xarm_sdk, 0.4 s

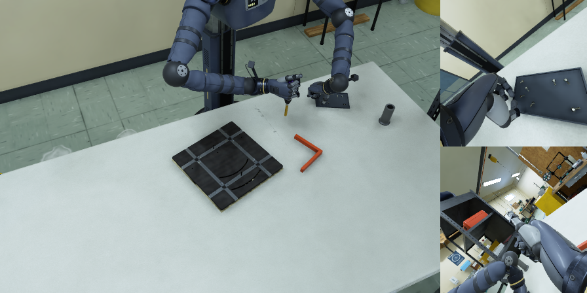R 474 -70 267, 27 96 12, 94 -29 18, 0, tips 65 95 80, 22 33 64, 5 30 59, -11 26 53, -28 40 72. L 445 107 12, 0 0 -100, 98 -21 0, 0, tips 17 -36 107, 18 -58 108, 6 -44 74, -10 -40 66, -21 -39 59. Base. Camera 1246 -1119 1369, -49 41 -77, 64 77 0
right.set_servo_cartesian([474.4, -70.0, 267.0, 55.7, -77.2, -162.0])
right.set_gripper_position(0)
right.move_thumb(65.4, 95.3, 80.1)
right.move_index(21.5, 33.4, 64.4)
right.move_middle(5.4, 30.1, 58.8)
right.move_ring(-11.5, 26.4, 53.4)
right.move_little(-27.6, 40.0, 71.6)
left.set_servo_cartesian([445.1, 107.3, 11.8, 179.9, -0.1, 77.6])
left.set_gripper_position(2)
left.move_thumb(17.3, -35.8, 106.7)
left.move_index(18.3, -58.2, 108.0)
left.move_middle(6.3, -43.8, 74.4)
left.move_ring(-9.5, -40.5, 66.3)
left.move_little(-21.4, -39.1, 59.4)
base.move(0.0, 0.0, 0.0)

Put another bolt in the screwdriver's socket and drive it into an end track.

right.set_servo_cartesian([474.2, -70.0, 267.5, 56.7, -77.3, -163.0])
right.move_thumb(64.0, 96.0, 80.1)
right.move_index(21.5, 33.9, 62.5)
right.move_middle(5.3, 32.4, 58.6)
right.move_ring(-10.9, 27.8, 51.3)
right.move_little(-27.7, 39.9, 68.7)
left.set_servo_cartesian([445.3, 110.0, 11.4, 179.8, -0.1, 77.6])
left.set_gripper_position(5)
left.move_thumb(17.2, -35.9, 106.8)
left.move_index(18.2, -58.7, 107.9)
left.move_middle(6.2, -44.1, 74.1)
left.move_ring(-9.5, -40.5, 66.5)
left.move_little(-21.3, -39.0, 58.8)
